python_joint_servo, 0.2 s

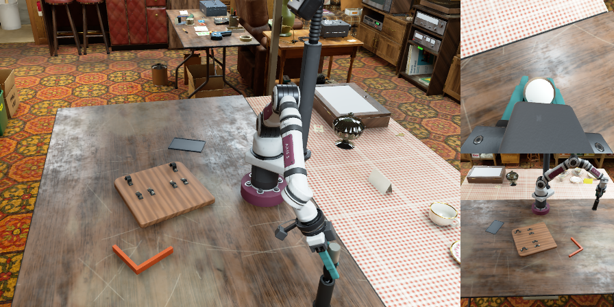R joints -33 43 79 -127 -65 101, 363 373 148, -16 46 -87, 94 34 0, 32. Camera 1142 506 932, -74 -42 -52, -51 86 3
arm.servo_j([-0.577, 0.759, 1.383, -2.219, -1.138, 1.765])
arm.gripper.move(0.032)

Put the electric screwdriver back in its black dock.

arm.servo_j([-0.577, 0.766, 1.389, -2.219, -1.123, 1.753])
arm.gripper.move(0.000)
